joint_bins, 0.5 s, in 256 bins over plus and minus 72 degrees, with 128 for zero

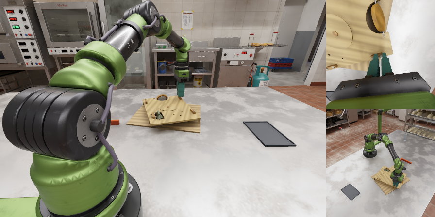R joints 16 60 -16 50 -10 85 30, 535 -229 60, 0 0 -100, 99 11 0, 11. Camera -174 -122 314, 90 -2 -43, -3 -100 -1

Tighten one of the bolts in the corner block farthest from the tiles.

134 128 142 125 115 128 59 31
